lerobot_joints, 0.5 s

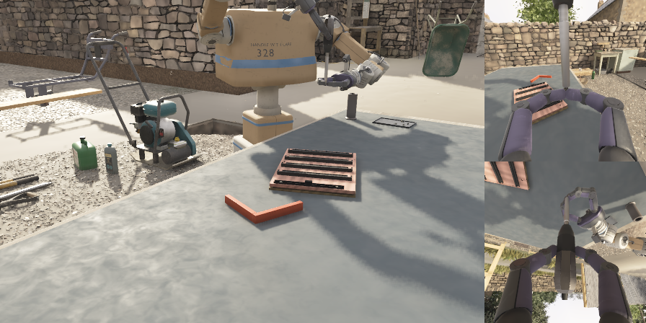R joints 128 12 -97 59 -68 35 1, 530 -47 1120, 27 53 -80, -89 46 0, 22, tips 0 -19 146, 0 20 145. L joints 57 23 -63 85 -14 10 146, 534 -46 963, 38 -92 0, -92 -38 0, 0, tips 0 8 129, 0 -5 130. Torso joints 407. Base. Camera 1783 -871 1196, -87 37 -33, 39 92 0
{"right_j1.pos": 127.9, "right_j2.pos": 11.7, "right_j3.pos": -96.5, "right_j4.pos": 59.2, "right_j5.pos": -67.6, "right_j6.pos": 35.0, "right_j7.pos": 1.0, "right_grip.pos": 18, "right_thumb_x.pos": 0.0, "right_thumb_y.pos": -18.8, "right_thumb_z.pos": 145.6, "right_index_x.pos": 0.0, "right_index_y.pos": 20.3, "right_index_z.pos": 145.4, "left_j1.pos": 56.6, "left_j2.pos": 23.5, "left_j3.pos": -62.6, "left_j4.pos": 85.1, "left_j5.pos": -14.5, "left_j6.pos": 10.0, "left_j7.pos": 145.7, "left_grip.pos": 0, "left_thumb_x.pos": 0.0, "left_thumb_y.pos": 7.9, "left_thumb_z.pos": 129.3, "left_index_x.pos": 0.0, "left_index_y.pos": -5.4, "left_index_z.pos": 130.1, "t1.pos": 406.8, "forward.pos": 0.0, "left.pos": 0.0, "turn_left.pos": 0.0}

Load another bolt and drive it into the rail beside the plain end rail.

{"right_j1.pos": 127.9, "right_j2.pos": 11.7, "right_j3.pos": -96.6, "right_j4.pos": 59.2, "right_j5.pos": -67.7, "right_j6.pos": 35.1, "right_j7.pos": 1.0, "right_grip.pos": 6, "right_thumb_x.pos": 0.0, "right_thumb_y.pos": 12.7, "right_thumb_z.pos": 129.3, "right_index_x.pos": 0.0, "right_index_y.pos": -25.3, "right_index_z.pos": 114.7, "left_j1.pos": 57.0, "left_j2.pos": 23.7, "left_j3.pos": -62.2, "left_j4.pos": 85.9, "left_j5.pos": -14.9, "left_j6.pos": 9.4, "left_j7.pos": 146.2, "left_grip.pos": 0, "left_thumb_x.pos": 0.0, "left_thumb_y.pos": 4.4, "left_thumb_z.pos": 127.3, "left_index_x.pos": 0.0, "left_index_y.pos": 0.8, "left_index_z.pos": 126.1, "t1.pos": 406.8, "forward.pos": 0.0, "left.pos": 0.0, "turn_left.pos": 0.0}
